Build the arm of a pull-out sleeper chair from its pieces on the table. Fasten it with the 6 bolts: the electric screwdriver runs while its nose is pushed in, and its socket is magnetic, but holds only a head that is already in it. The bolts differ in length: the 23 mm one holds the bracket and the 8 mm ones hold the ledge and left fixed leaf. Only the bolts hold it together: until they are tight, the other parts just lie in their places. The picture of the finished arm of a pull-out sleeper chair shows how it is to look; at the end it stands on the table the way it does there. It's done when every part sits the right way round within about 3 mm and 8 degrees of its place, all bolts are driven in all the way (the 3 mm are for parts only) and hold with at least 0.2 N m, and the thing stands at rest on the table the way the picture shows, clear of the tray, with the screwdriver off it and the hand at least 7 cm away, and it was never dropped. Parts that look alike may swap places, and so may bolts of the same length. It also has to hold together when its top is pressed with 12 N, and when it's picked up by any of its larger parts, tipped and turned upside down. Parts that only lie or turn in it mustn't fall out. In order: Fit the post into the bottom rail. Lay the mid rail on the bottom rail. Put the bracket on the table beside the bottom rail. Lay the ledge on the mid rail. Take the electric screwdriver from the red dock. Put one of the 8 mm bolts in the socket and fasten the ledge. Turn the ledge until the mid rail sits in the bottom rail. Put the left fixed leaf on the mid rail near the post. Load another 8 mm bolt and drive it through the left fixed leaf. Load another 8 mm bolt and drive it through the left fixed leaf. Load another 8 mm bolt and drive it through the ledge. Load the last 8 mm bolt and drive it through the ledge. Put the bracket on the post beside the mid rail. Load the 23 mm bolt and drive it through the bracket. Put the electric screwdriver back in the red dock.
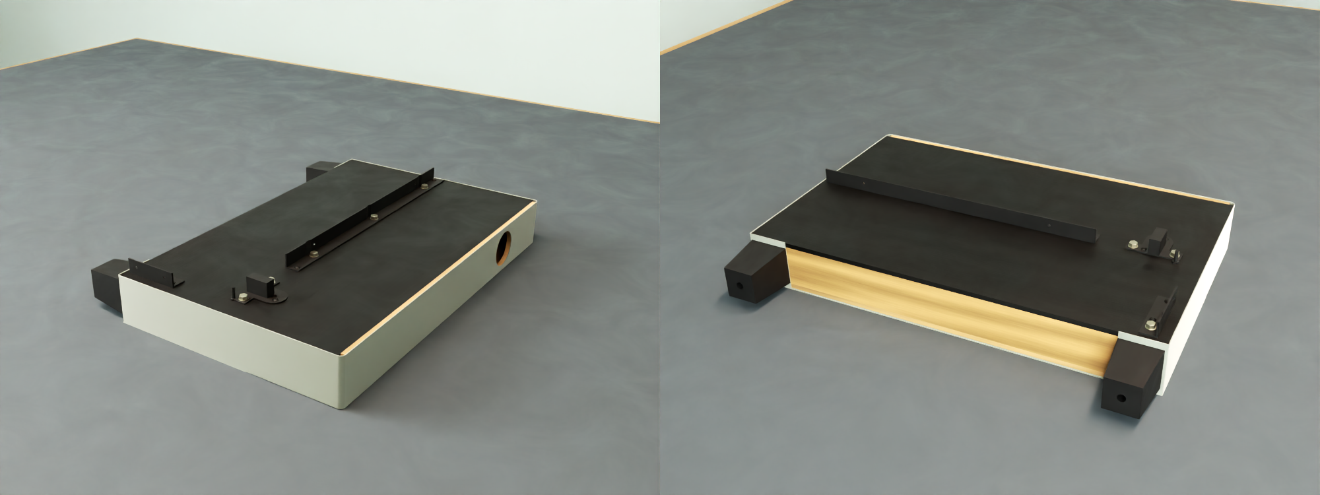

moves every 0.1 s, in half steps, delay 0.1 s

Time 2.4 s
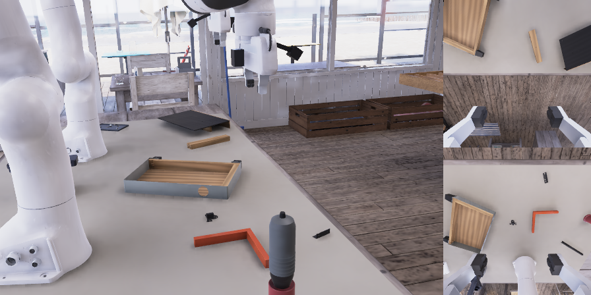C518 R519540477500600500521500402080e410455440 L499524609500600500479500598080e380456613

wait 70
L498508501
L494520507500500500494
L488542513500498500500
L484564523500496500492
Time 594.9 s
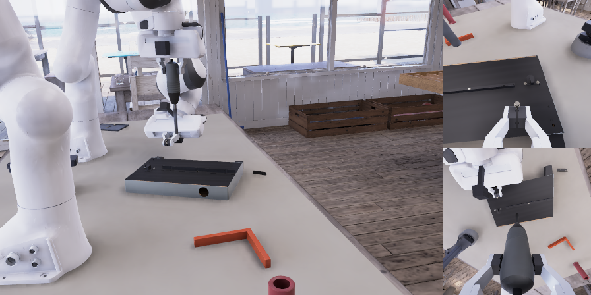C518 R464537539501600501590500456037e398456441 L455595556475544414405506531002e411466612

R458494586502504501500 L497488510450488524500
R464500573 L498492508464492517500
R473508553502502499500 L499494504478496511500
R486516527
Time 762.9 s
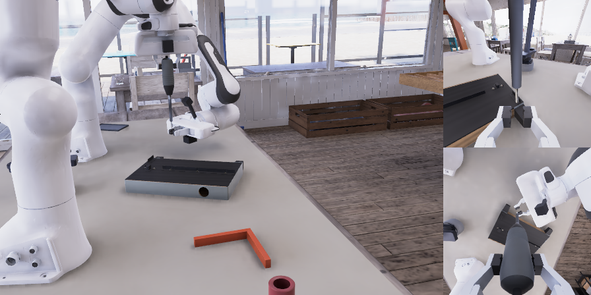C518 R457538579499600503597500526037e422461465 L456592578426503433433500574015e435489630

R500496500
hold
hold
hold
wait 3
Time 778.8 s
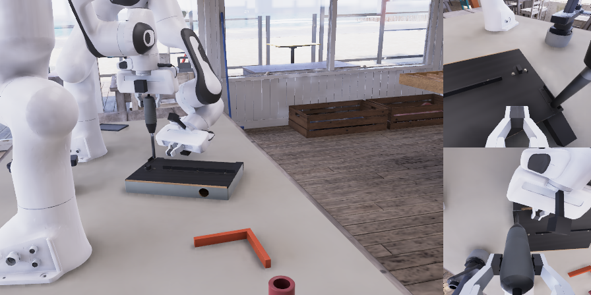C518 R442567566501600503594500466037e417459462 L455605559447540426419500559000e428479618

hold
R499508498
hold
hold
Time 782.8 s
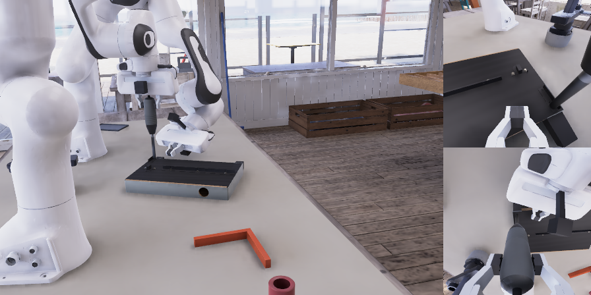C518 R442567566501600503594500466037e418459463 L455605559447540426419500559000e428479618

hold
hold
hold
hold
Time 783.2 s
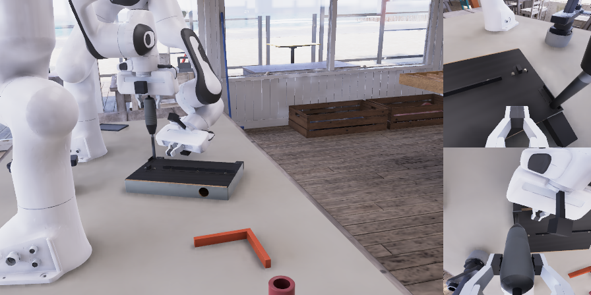C518 R442567566501600503594500466037e418459463 L455605559447540426419500559000e428479618

R499504498
R501496498
R501486498
R499476498
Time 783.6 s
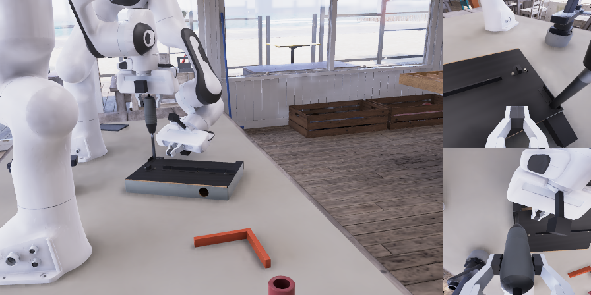C518 R442567566501600503594500466037e418459462 L455605559447540426419500559000e428479618

R498458499
R501452502
R501460502
R500476500
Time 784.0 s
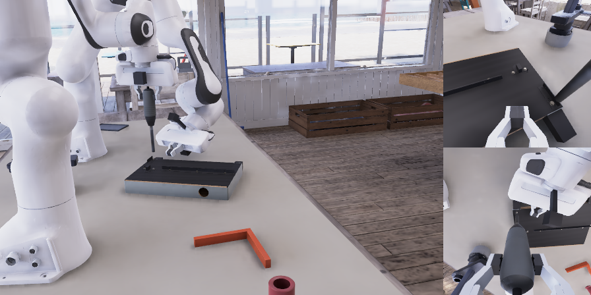C518 R442559565501600503594500466037e415458460 L455605559447540426419500559000e428479618

hold
R500496500
hold
hold
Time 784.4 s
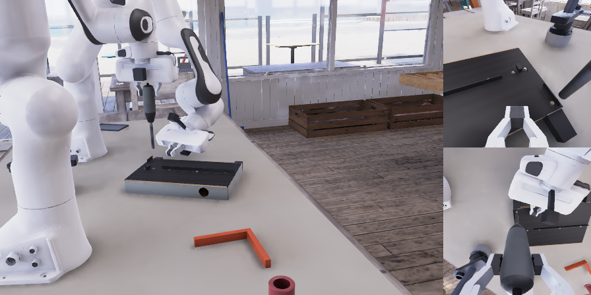C518 R442558565501600503594500466037e414458459 L455605559447540426419500559000e428479618

hold
hold
hold
hold
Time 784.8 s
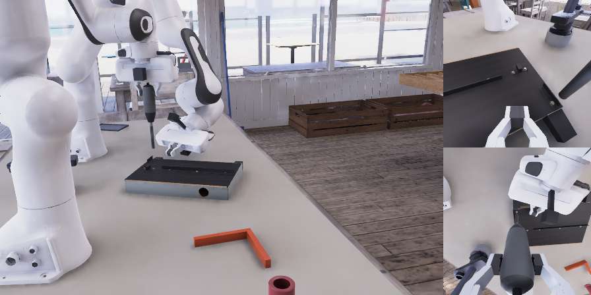C518 R442558565501600503594500466037e414458459 L455605559447540426419500559000e428479618

hold
hold
hold
hold
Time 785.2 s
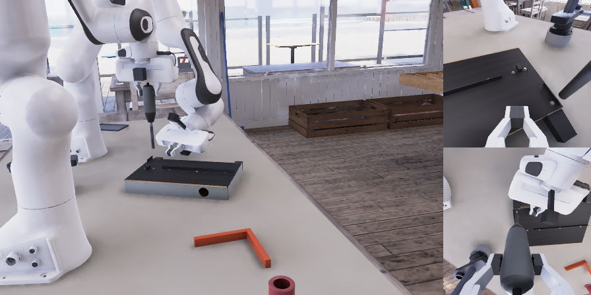C518 R442558565501600503594500466037e414458459 L455605559447540426419500559000e428479618

hold
hold
L501498502
L503492505
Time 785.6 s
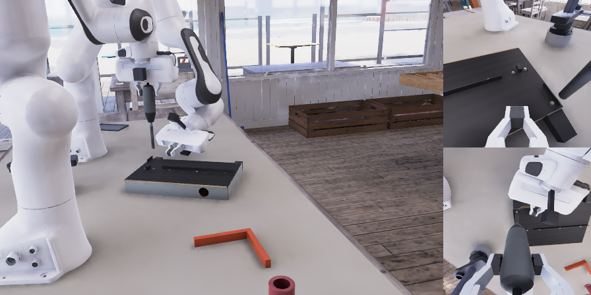C518 R442558565501600503594500466037e414458459 L455605559447540426419500559000e428479618

L507484512502500499506
L510476525505500497500
R503498497 L512472547510500492510
R515496492500502500500 L510476571521500485500
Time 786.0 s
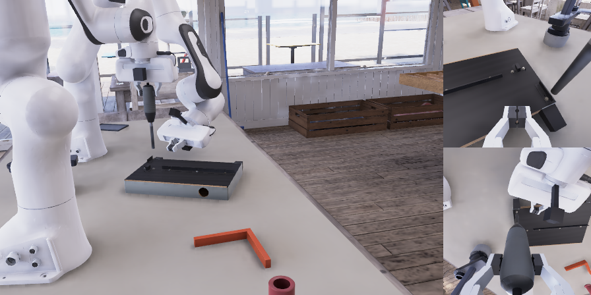C518 R442558565501600503594500466037e414458459 L457601563447543427419500558009e426477619

R534494482500506500500 L505480588531500477508
R558492470500508500500 L502482594533500476500
R575492458500510500500 L503482596535500476508
R585492452500512500500 L503484598536502474500
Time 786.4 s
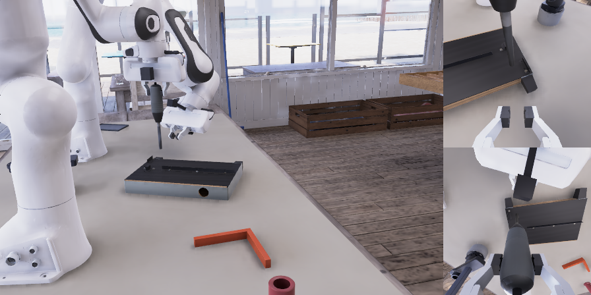C518 R451557561501600503593500462037e413457457 L458597581456565438418501558025e413467618

R587492453500514500500 L503484598536502474508
R590492452500514500500 L505484599536502474500
R590492450500512500500 L505482599536500474508
R586490449500512500500 L505482599536500474500
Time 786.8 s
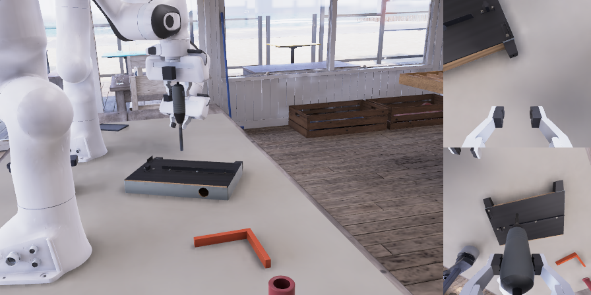C518 R470556550500600503589501454037e414457454 L459593602470585457419501559041e398460617

R585488446498512499500 L503482598537500477508
R581488443498512499500 L503482598537502477500
R578490440500514500500 L501480598536502474508
R573490437500514500500 L502480594533500476500
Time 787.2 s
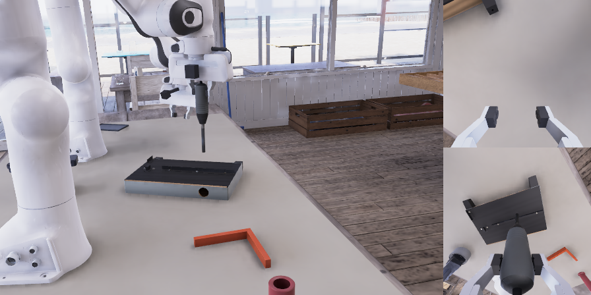C518 R487554539500600502584501447037e417457452 L459589623486597480419500559057e386457616

R572490432498512499500 L504484580530500479500
R568492431498512499500 L503490559523500485500
R565492428500514500500 L501494533515500492500
R564490424500512500500 L500498515507500496500
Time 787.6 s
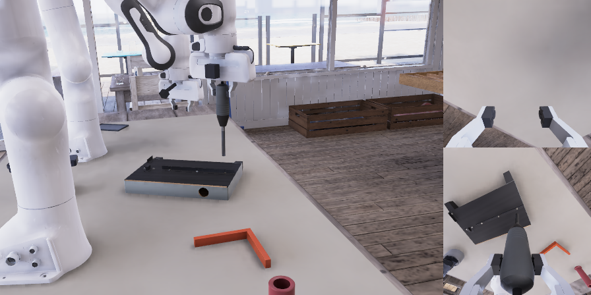C518 R502552525500600502579501439037e418457450 L460586638499600498419501559058e379456615

R562490421500512500500 L501500504502500499505
R559490419498512499500
R555490417498514499500
R552490415500514500500 L500500500500500500497
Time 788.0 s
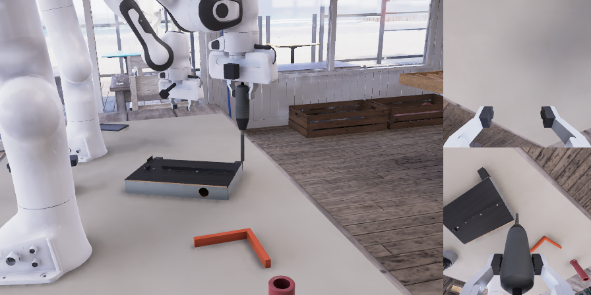C518 R515551508501600502573501432037e420456447 L460586639500600500419500559063e379456615

R547492411500512500500
R543490410500512500500
R538490411498512499500 L500500500500500500507
R535492410498512499500
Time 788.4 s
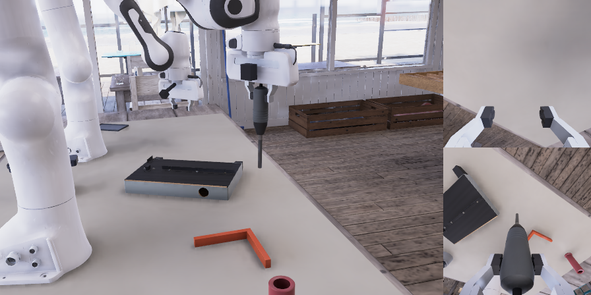C518 R525549489500600502567501425037e421456445 L460586639500600500419500559060e379456615

R531492409500512500500
R528492404500514500500
R524490403500514500500
R520492402498512499500
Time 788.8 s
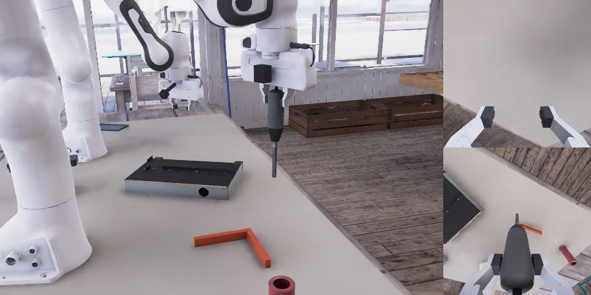C518 R531548469501600502559501420037e421456442 L460586639500600500419500559060e379456615

R516490401498512499500
R512490402498512501500
R510488401499514502500
R506490402500514500500
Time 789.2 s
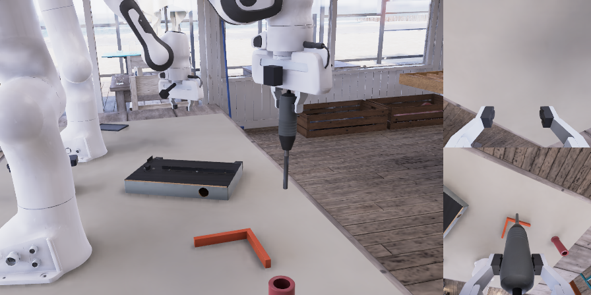C518 R534546448500600501552501415037e421456439 L460586639500600500419500559060e379456615

R502490401500512500500
R495490401498512499500
R491492402498514499500
R487492403500512500500
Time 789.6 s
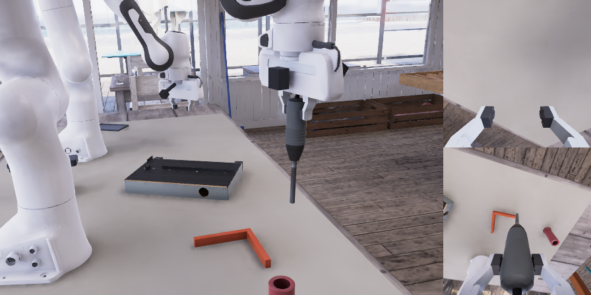C518 R534545428500600501544501410037e420456436 L460586639500600500419500559060e379456615

R483492402499512502500
R480490404498512499500
R475492406498514499500
R472492405500514500500
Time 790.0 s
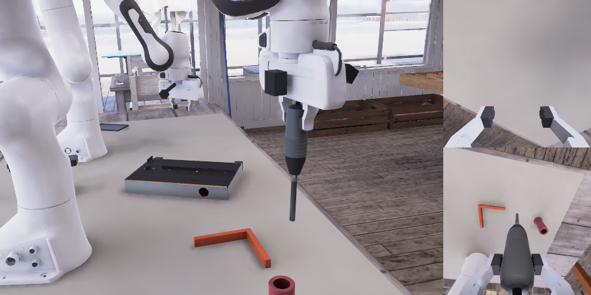C518 R530543407500600500536500407037e419456434 L460586639500600500419500559060e379456615

R470492403499512502500
R470490403500512500500
R471492407500512500500
R473494414498512499500
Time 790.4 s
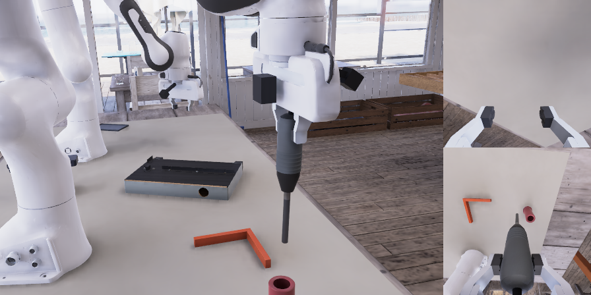C518 R524542387500600501527501404037e418456431 L460586639500600500419500559060e379456615

R477504430498510501500
R487518457
R493526480
R499522496
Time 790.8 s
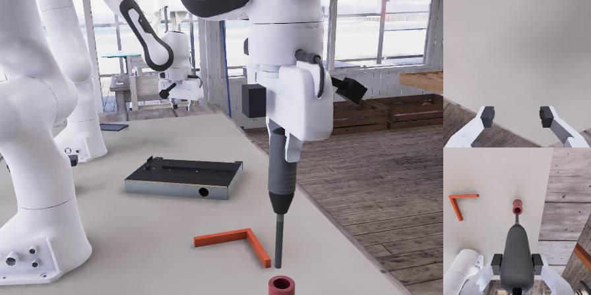C518 R520544374500600500522500402037e419456429 L460586639500600500419500559060e379456615

R500514500500502500500
hold
hold
hold
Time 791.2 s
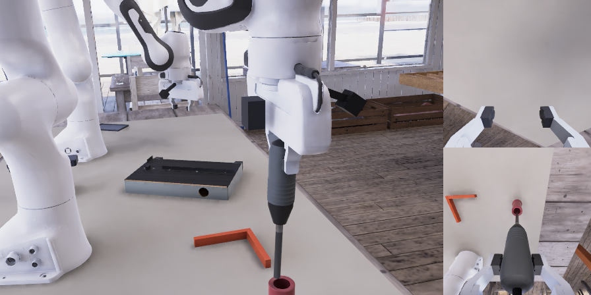C518 R520547374499600500521500402037e421457429 L460586639500600500419500559060e379456615

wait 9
R500500500
R501504498501500498500
R501512498501500496500
R499524498502500494500
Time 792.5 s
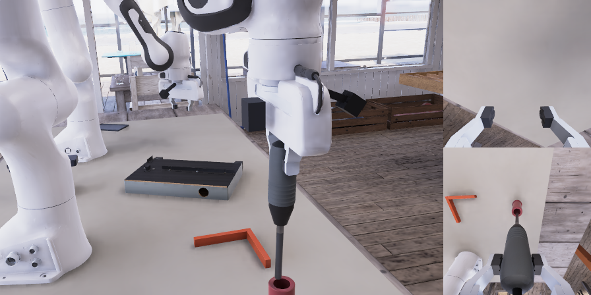C518 R520548374501600501521500402037e421457429 L460586639500600500419500559060e379456615

R499540498502500494500
R499556498
R501564498
R500566500
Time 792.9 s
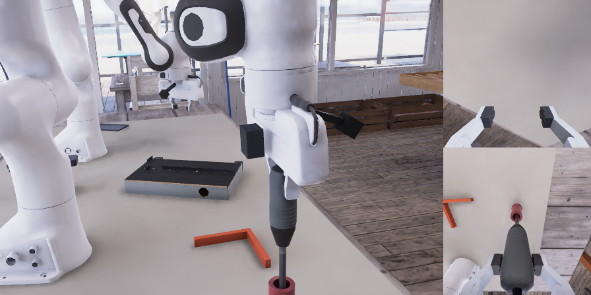C518 R520556374504600501521501402037e423457428 L460586639500600500419500559060e379456615

R500558500
R498546499
R500528500
R499516502
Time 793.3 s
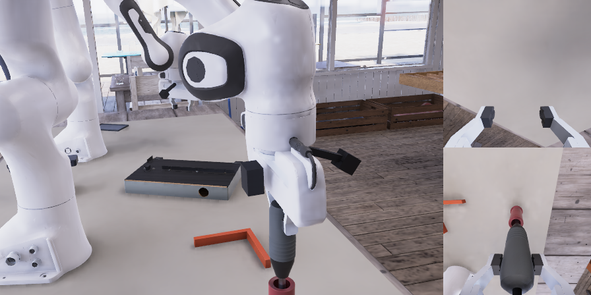C518 R520569373504600501521501402037e431459427 L460586639500600500419500559060e379456615

R499506502
hold
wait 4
R501500498
R501504498
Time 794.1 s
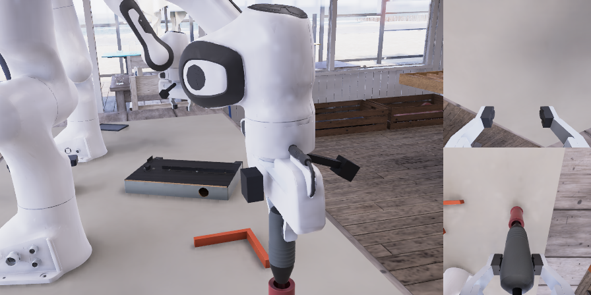C518 R520571374504600501521501402037e432459427 L460586639500600500419500559060e379456615

R500508500
R500508500
R502506501
R502504501
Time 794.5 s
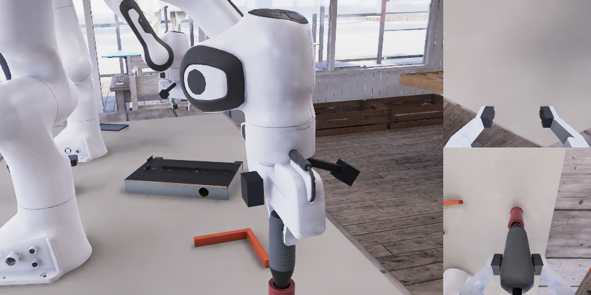C518 R520573374504600501521501402037e433460427 L460586639500600500419500559060e379456615

R500504500
R498504499
R498504499
R501504498
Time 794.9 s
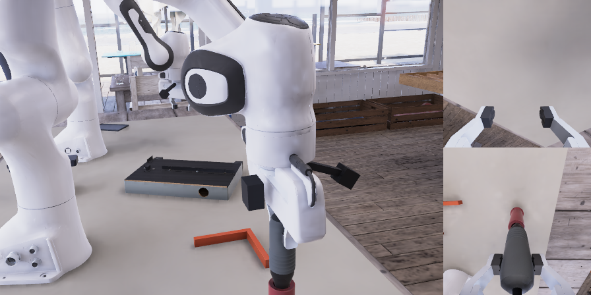C518 R520574374504600502521501402037e434460427 L460586639500600500419500559060e379456615

hold
R501502498
hold
R501504498
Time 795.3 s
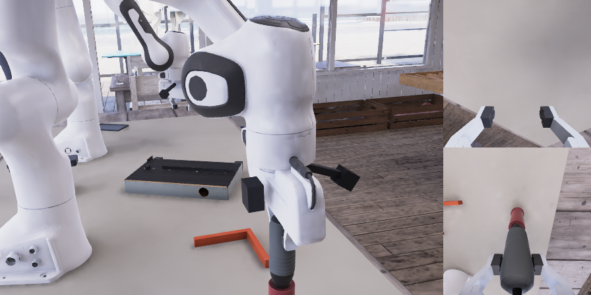C518 R520575374503600502521502402037e434460427 L460586639500600500419500559060e379456615

hold
R501504498
hold
R501504498
hold
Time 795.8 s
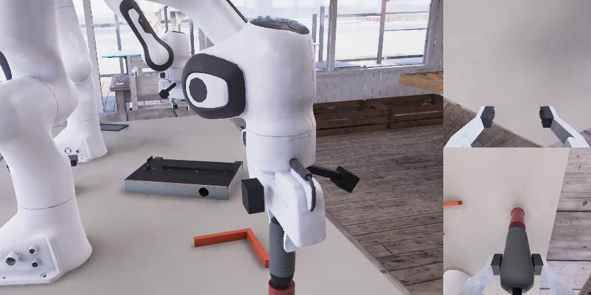C518 R520575374503600502521502402037e435461427 L460586639500600500419500559060e379456615

R500498500500500500500
R501498498498500499500
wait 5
R499500498498500499519
hold
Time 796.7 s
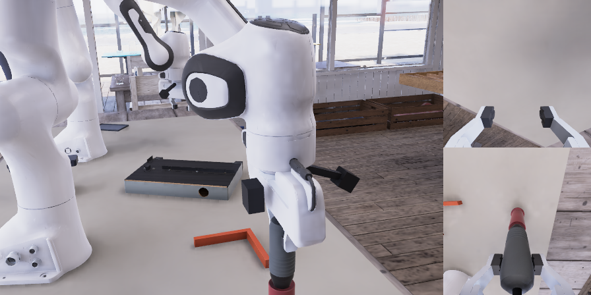C518 R520575374503600502521502402037e435461427 L460586639500600500419500559060e379456615

hold
hold
hold
hold
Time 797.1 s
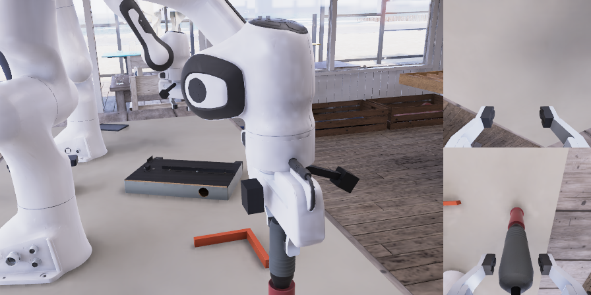C518 R520575374503600501521501402056e435460427 L460586639500600500419500559060e379456615

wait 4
R500498500
R500490500
R501480498
R501464498
R500454500
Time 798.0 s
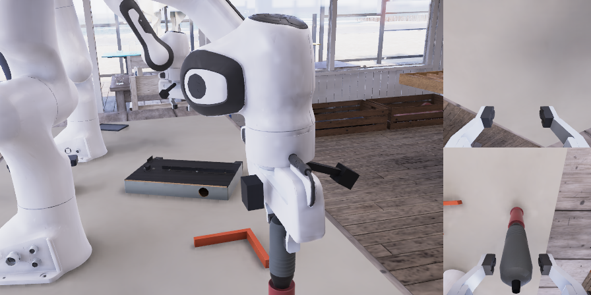C518 R520573374504600501521501402056e433460427 L460586639500600500419500559060e379456615

R500444500
R500446500
R502446501
R501456502
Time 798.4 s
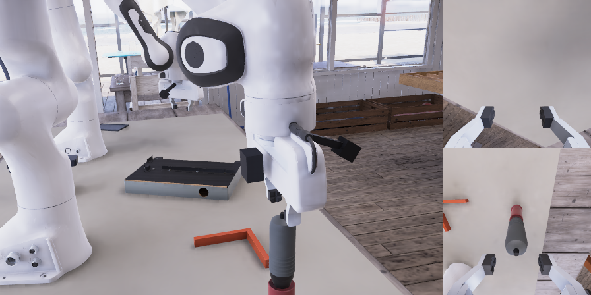C518 R520563374504600501521501402056e427458428 L460586639500600500419500559060e379456615

R499468502
R498482499
hold
hold
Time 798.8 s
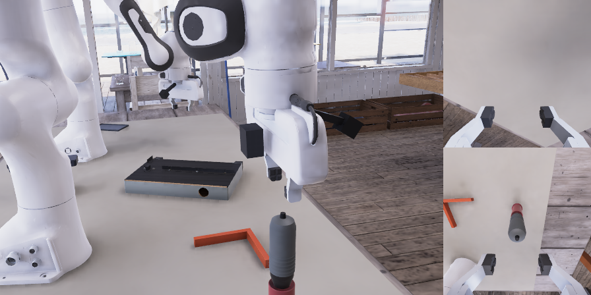C518 R520555374504600501521501402056e423457428 L460586639500600500419500559060e379456615

hold
hold
hold
hold
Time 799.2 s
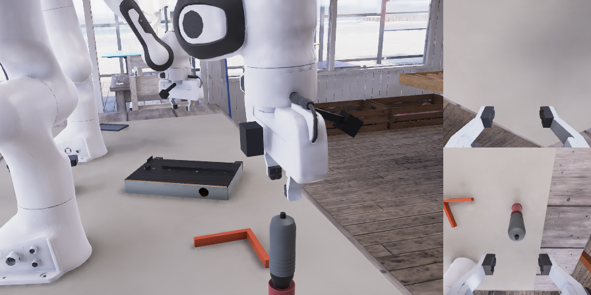C518 R520555374503600501521501402056e423457428 L460586639500600500419500559060e379456615

hold
hold
hold
hold
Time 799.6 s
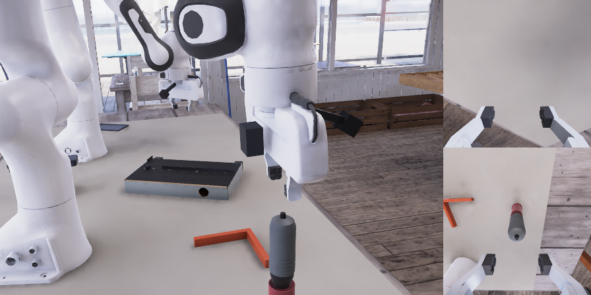C518 R520555374503600501521501402056e423457428 L460586639500600500419500559060e379456615

done
